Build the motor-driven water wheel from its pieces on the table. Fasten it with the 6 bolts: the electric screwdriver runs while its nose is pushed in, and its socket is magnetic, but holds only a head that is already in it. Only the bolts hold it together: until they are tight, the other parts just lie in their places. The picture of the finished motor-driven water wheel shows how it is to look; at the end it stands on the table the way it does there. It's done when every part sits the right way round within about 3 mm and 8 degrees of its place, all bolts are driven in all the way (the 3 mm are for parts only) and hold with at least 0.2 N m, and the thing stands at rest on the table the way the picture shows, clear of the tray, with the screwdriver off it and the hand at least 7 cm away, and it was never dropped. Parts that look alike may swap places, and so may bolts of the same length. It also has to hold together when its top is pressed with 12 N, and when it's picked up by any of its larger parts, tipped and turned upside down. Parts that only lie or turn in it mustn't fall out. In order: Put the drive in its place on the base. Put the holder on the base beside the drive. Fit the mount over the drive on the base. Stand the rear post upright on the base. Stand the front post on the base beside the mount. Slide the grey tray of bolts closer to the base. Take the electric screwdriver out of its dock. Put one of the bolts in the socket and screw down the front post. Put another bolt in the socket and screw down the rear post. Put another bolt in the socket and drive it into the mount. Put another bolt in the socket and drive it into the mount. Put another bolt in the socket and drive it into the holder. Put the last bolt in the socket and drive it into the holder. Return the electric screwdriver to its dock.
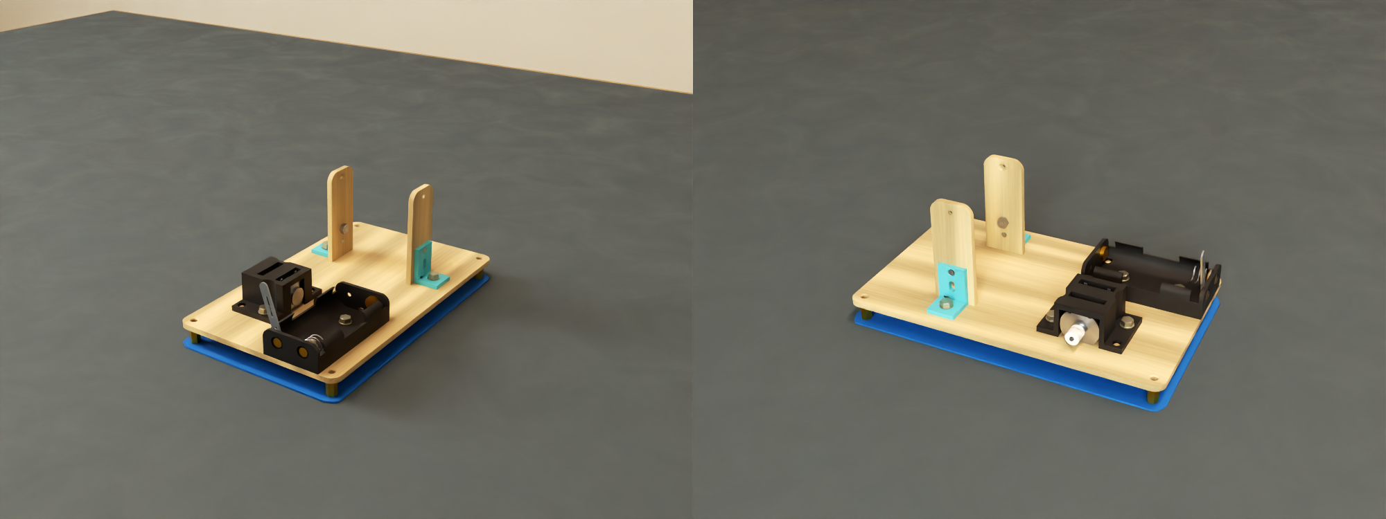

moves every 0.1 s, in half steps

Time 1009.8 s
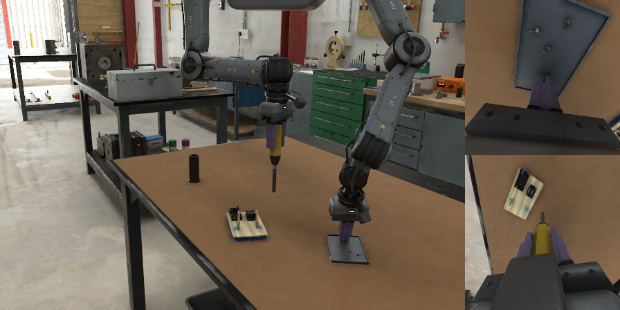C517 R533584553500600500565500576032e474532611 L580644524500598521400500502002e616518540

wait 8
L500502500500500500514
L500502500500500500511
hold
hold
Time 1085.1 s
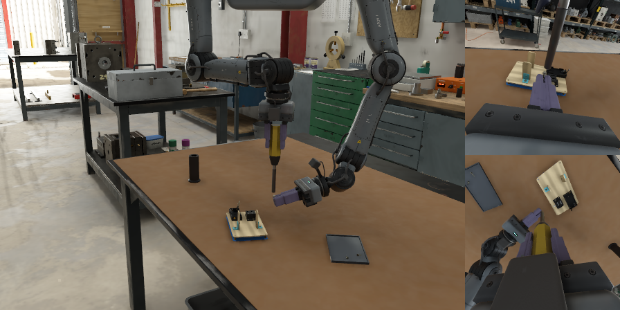C517 R533585552500600500403500525032e476534623 L533626552405526482481501598002e614529572

R504508499
R504510499
R502510499
R501506497500502500500
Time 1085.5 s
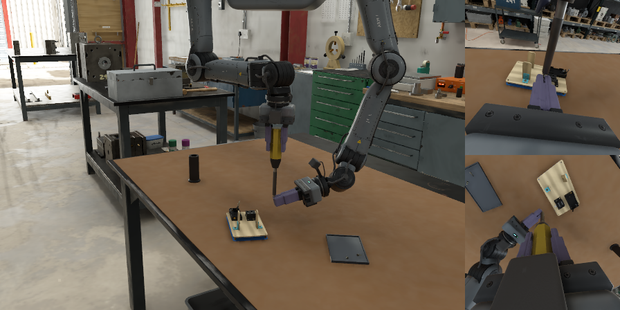C517 R533587552500600500403500525032e477534622 L533627552405526482481501598002e614529572

R499504498500506500500
R499504498500518500500
R500504500500532500500
R500502500498540501500
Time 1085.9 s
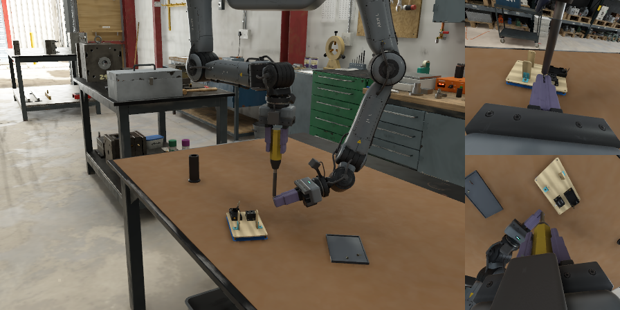C517 R533587551500600501408499538032e477534622 L533627552405527482481501598002e614529572

R501502502498544501500
R501502502500546500500
R499502503500544500500
R499502503499542498500
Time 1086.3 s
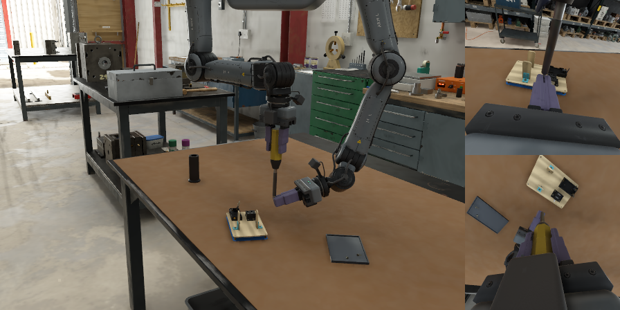C517 R533587552499600500426499567032e476534620 L533627552405527482481501598001e614529572

R497502503499544498500
R499502503500544500500
R500502500500542500500
R499502498500542500500
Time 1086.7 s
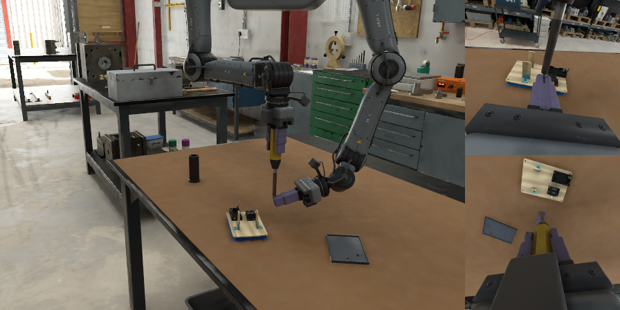C517 R533587552500600500452500587032e475534620 L533627552405527482481501598002e614529572

R500502500500544500500
R502502499500544500500
R503502501500544500500
R503502501500544500500
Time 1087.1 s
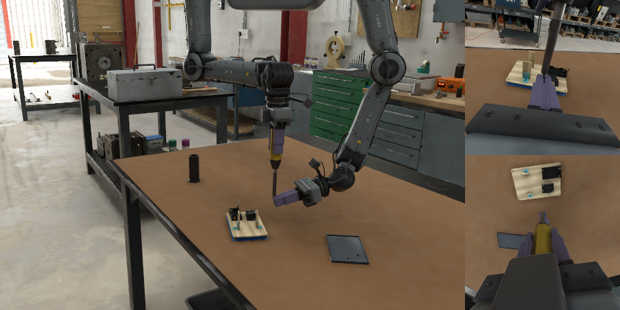C517 R533587552499600500484500599032e475534618 L533627552405527482481501598002e614529572

R501502502499542498500
R501502502499542498500
R501502502502544499500
R501502502502544499500
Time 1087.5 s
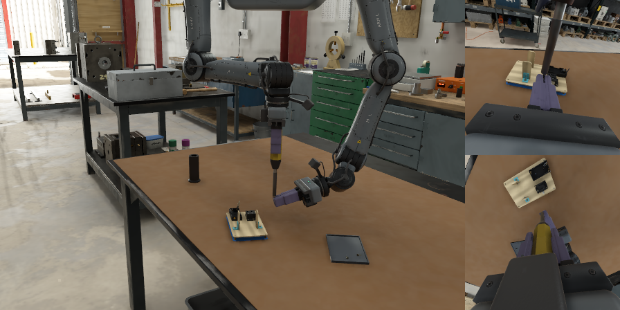C517 R533587552500600500513500599032e476533616 L533627552405527482481501598002e614529572

R501502502500542500500
R500504500500526500500
R499504498500506500500
hold
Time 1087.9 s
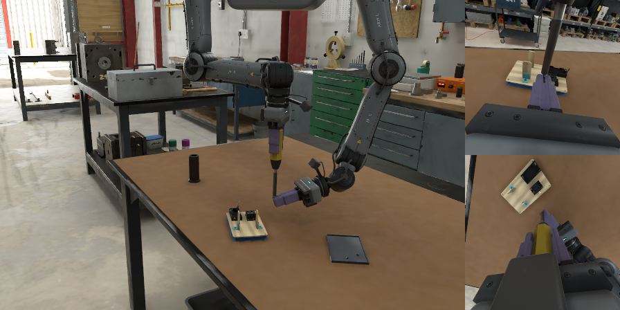C517 R533588552500600500536500593032e476533615 L533627552405527482481501598002e614529572

hold
R498502501500498500500
hold
hold
hold
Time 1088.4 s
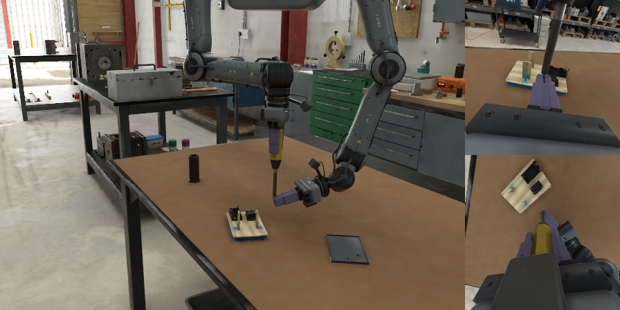C517 R533587552500600500535500594032e476533615 L533627552405527482481501598002e614529572

R500504500
hold
R500502500
R500500500
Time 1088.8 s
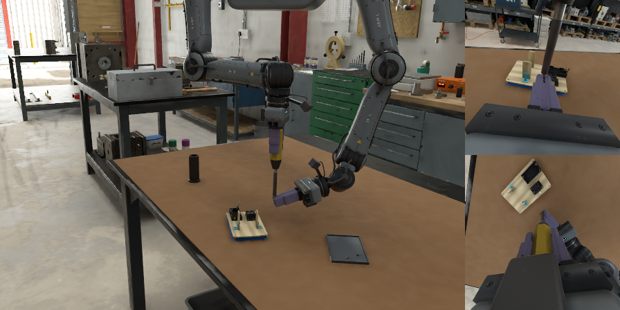C517 R533588552499600500535500594032e476533615 L533627552405527482481501598002e614529572

R500498500
R501498502
R501498502
hold
